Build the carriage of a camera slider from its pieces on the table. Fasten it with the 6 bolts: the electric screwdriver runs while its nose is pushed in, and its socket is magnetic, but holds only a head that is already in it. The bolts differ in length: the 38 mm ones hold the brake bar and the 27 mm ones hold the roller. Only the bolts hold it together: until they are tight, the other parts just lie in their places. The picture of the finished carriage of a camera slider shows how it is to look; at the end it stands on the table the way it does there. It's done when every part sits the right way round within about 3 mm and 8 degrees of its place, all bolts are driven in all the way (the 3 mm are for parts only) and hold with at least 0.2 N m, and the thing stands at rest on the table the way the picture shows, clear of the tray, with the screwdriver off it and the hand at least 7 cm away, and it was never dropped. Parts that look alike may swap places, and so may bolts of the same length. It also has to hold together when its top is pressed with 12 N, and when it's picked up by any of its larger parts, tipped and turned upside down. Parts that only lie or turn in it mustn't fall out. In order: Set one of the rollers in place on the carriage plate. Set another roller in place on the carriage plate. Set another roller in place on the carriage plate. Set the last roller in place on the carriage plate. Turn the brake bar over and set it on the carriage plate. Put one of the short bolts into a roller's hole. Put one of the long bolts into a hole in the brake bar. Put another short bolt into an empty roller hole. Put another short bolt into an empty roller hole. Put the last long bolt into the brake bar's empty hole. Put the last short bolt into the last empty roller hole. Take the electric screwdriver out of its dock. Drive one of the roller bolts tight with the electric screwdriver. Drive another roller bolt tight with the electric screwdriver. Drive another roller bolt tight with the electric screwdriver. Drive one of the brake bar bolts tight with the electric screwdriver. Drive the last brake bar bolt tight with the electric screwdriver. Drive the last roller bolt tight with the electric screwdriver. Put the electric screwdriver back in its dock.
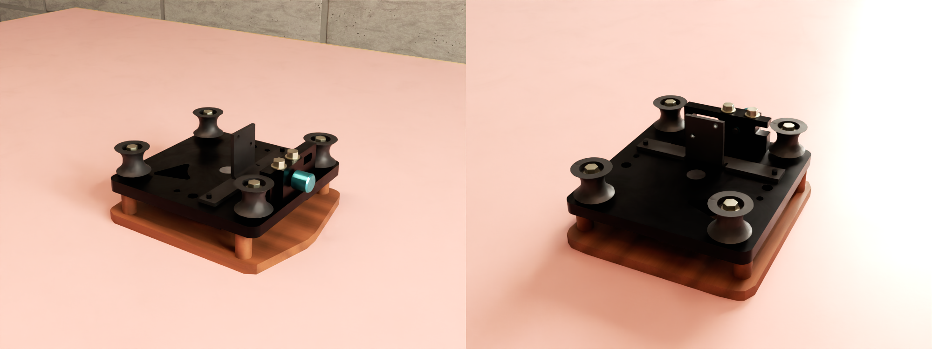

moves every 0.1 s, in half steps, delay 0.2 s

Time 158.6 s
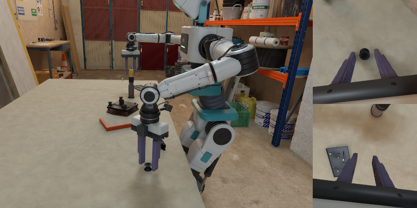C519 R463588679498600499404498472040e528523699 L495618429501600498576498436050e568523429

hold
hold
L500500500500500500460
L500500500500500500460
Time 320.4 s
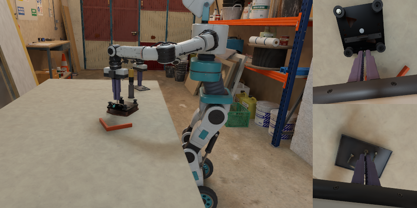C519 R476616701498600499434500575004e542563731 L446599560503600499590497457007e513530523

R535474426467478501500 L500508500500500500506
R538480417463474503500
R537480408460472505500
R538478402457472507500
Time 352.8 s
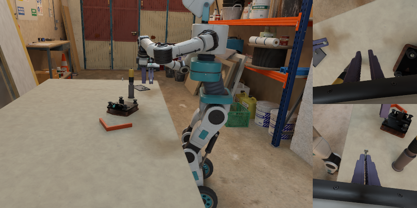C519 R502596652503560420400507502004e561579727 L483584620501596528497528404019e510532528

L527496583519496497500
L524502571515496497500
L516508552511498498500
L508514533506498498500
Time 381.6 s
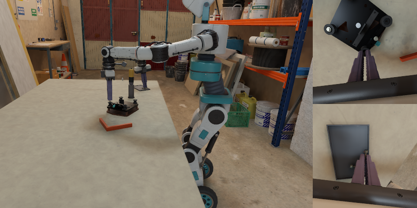C519 R476620707516598507591483537004e539547740 L435601569500600500529500404007e506531533

R508470476495484503500 L501508502500500500514
R509470456490472507500 L501504502500500500510
R509472441487462509500
R509474427485452513500 L500500500
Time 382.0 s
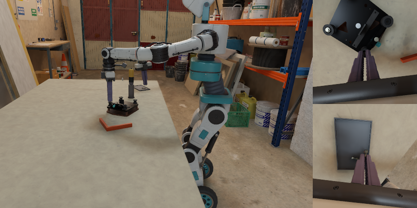C519 R477614702513599506587486546004e539546742 L435603569500600500529500404011e506531533

R510478414484444516500
R511482408485442517500
R511486406486442519500e492502491
R510488407489440519500 L499498498
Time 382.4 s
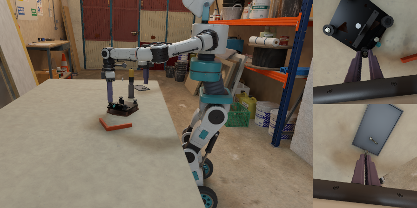C519 R482607680499600496559504581004e540546742 L435603569500600500529500404017e506532533

R509486410490440521500 L499494498
R510482411492442524500 L499486498
R512480410493444526500 L500478500
R512480407495444528500 L502466503502498499500
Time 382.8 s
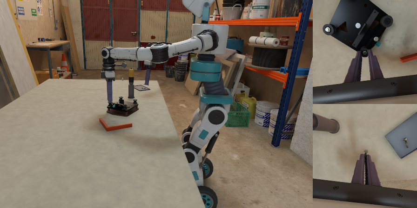C519 R487603658486598486515516598004e537547738 L435601569500600500529500404017e506531533

R513480405496442529500 L504458507502494499505
R515478408500444532500 L512456511504486495500
R514478413502446532500 L521462517508476490500
R513480419504450531500 L528472527510464486500
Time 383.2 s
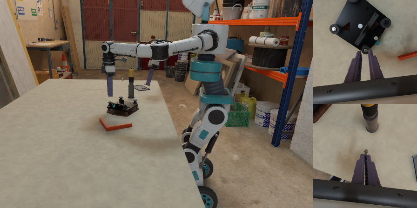C519 R492599640474594477473516595004e533548733 L436594570500600501532501405017e506529532

R513482423503456529500 L533482535512454482497
R512486436502464525500 L543492543513448477500
R509492453502474518500 L548496547514444474500
R504496471502484511500 L548494550510442472500
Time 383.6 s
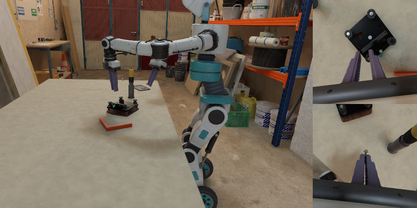C519 R498595622462587468436501577004e527547723 L444589576512598513564502423022e506528532

R500498486502490506500 L548492550508442468500
R499500496499496503500 L548490550508444466500
L547492545507444464500
R500500500 L546492544503446462500
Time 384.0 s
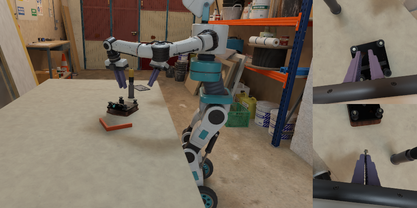C519 R498595618460585465430496571004e525546721 L453588584524594525588490453019e507530531

L546492544502448460500
L545494545498448458500
L543496546497450456500
L545496549496454455500
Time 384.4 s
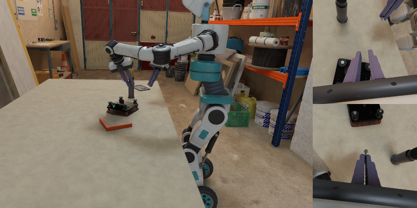C519 R498595618460585465430496571004e525547721 L466588593538583541591459496019e509534530

L544496547495454453500
L541498547495458453500
L539500546494464456500
L536504543494472466500e503510501
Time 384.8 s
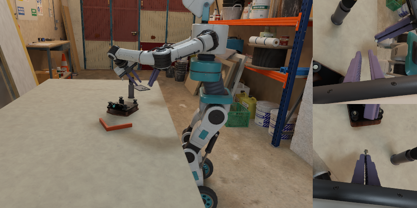C519 R498595618460585465430496571004e525547721 L476588601548571552571434524019e509537530

L535508537494480473500
L526510528498486482500
L519510521499492491500
L512508511499498496500
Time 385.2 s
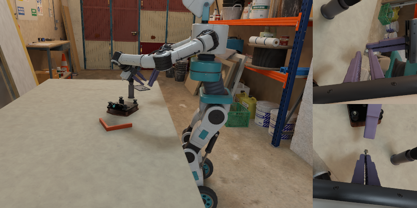C519 R498595618460585465430496571004e525546721 L486589611554560559545420540019e511541530

L506504506
hold
hold
hold
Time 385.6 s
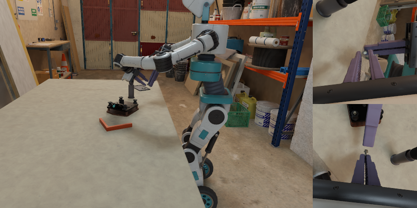C519 R498595618460585465430496571004e525546721 L487590612554559560544420541019e511542531

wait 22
L503502501
L507504503
L508508504502500499500
L507508507
L508508509
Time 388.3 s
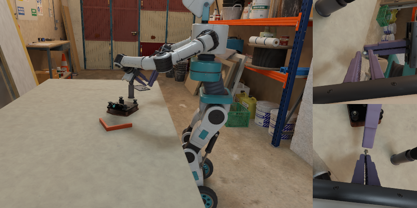C519 R498595618460585465430496571004e525546721 L488591613554559560543419540019e511542530

L508508509500502500500
L506504506
L502502503
hold
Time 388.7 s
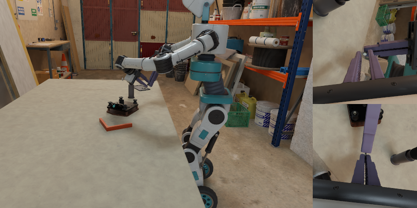C519 R498595618460585465430496571004e525546721 L490593615555559559543419539019e511543531

hold
L500500500500500500481
hold
hold
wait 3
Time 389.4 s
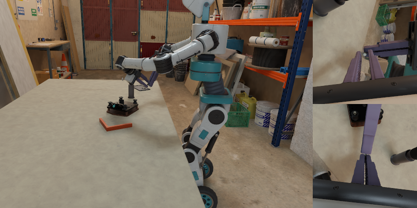C519 R498595618460585465430496571004e525546721 L490593615555559559544419540008e511543531

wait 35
R500500500500500500515
hold
hold
hold
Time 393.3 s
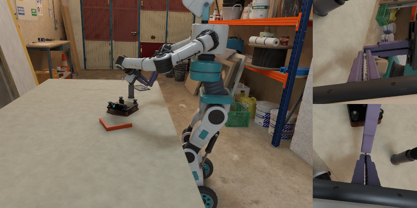C519 R498595618460585465430496571006e525546721 L490593615555559559544419540008e511543531

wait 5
R501498502 L497498499
R502494503 L496496498
R504486509 L494494494501500502500
R507482517502502499494 L490492485499502506500
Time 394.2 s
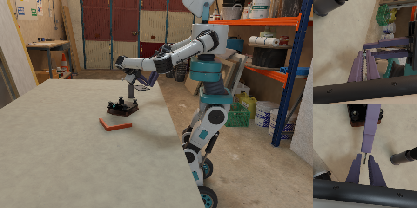C519 R499595618460585465430496571019e525546721 L490593615555559559543419540008e511543531

R508482530502504496500 L480492475498506511500
R507486543502506492500 L472492466496512519500
R501496567504508488500 L463492452492520532500
R496508587508512483500 L456492443491526540500
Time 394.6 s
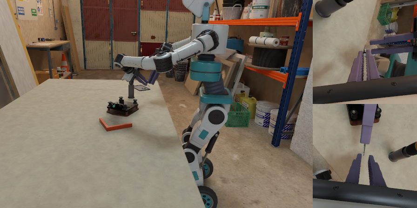C519 R500591623461586467431497573013e527543727 L486591610553563557550422539008e511540530

R493516597508516480500 L449494435487534545500
R491522600510516479500 L444498431484538547500
R484522602511516481500 L443500430482542546500
R481522600511518481500 L444500427480544542500
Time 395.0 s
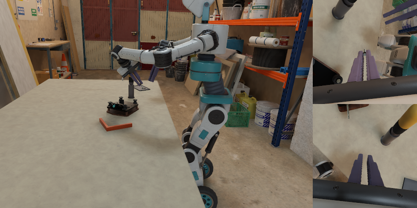C519 R499592642470592474439502579013e534540739 L474589598541582541579446529008e509533529

R483524600511520481500 L442498425476546540500
R489524602511518481500 L442498425474548540500
R491520600512518482500 L442498428473548535500
R489520599515518483500 L443498430470548530500
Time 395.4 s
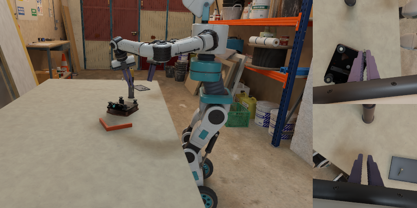C519 R495597664482597485451504587013e541537747 L460587582521596516597478503008e509527528

R490522596513518484500 L446496435469544526500
R492522592513516487500 L452498443472538519500
R494518574511514488500 L464506457477530513500
R495516554509510492500 L474516472483522511500
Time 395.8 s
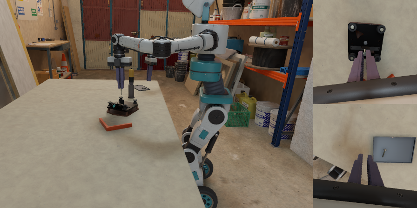C519 R492602686493600495464502593013e545535751 L447585569501600490596497471008e508524528

R495512532507506496500 L484518484490512507500
R496506519 L496516493497504502500
L499512498
L499508498
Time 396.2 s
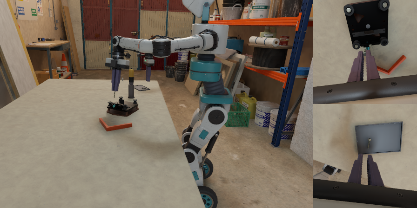C519 R491605695499600501470499595013e546535752 L442587564492598480591499458008e508524528

L500504500500500500500
hold
hold
hold
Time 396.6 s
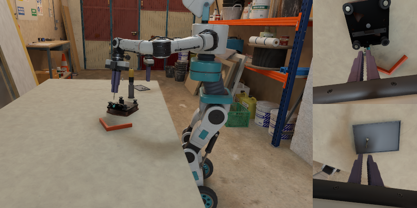C519 R490606697499600501470498595013e546535752 L442589564492598480591499458008e508525528

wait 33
R500504500 L499502498
R497508499 L499506498
R491518497 L500514500
R483530497 L500518500
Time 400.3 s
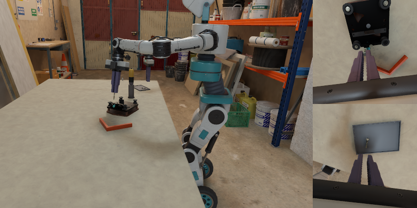C519 R490606696499600501470498595013e546536752 L442590564492598480591499458008e508525528

R479538495 L500516500
R479542495500498500500 L500512500
R485540496 L500508500
R491534497 L502508499
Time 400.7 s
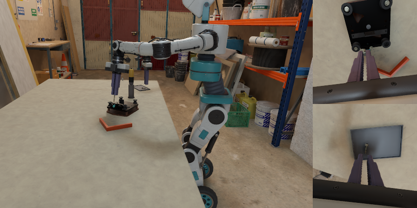C519 R486614695500600501470499595013e543539748 L442593564492598480591499458008e508527528

R496526501 L503506501499500498500
R498518501 L501504502
R500510500 L502502503
R501504497500500500487
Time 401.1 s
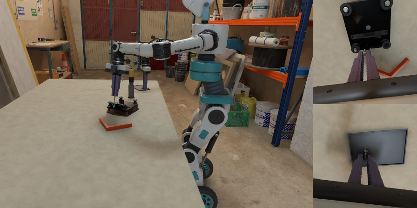C519 R485620695500600501469498595013e542541746 L442594564493598479591498458008e508527528

R501502497 L501502502
L502502503
L501500502506500498500
L501500497513500494500
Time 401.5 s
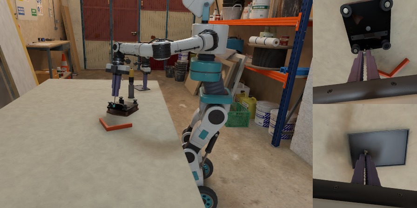C519 R485621695500600501469499595004e542542746 L443595565493598479591498458008e508527529

L499500496516500492500
L498500494519500492500
L497500492519500492500
L497502492516500492500
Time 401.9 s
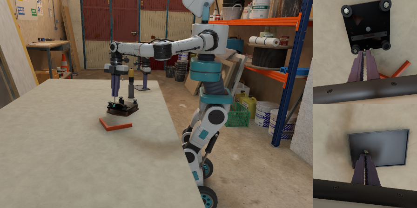C519 R485621695499600501469499595004e542542746 L442595563497600491591498458008e510527526

L497502495508500494500
L499504498503500498500
hold
hold
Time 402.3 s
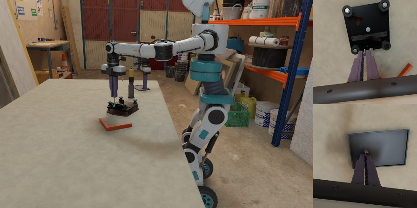C519 R485621695499600501469499595004e542542746 L442595562502600499590498457008e510528526

hold
hold
hold
hold
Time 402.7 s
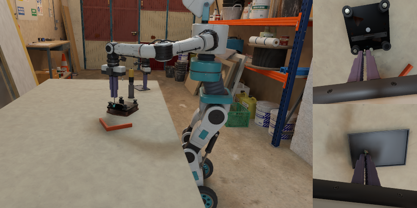C519 R485621695499600501469499595004e542542746 L442596562502600499590498457008e510528526

hold
hold
hold
hold
hold
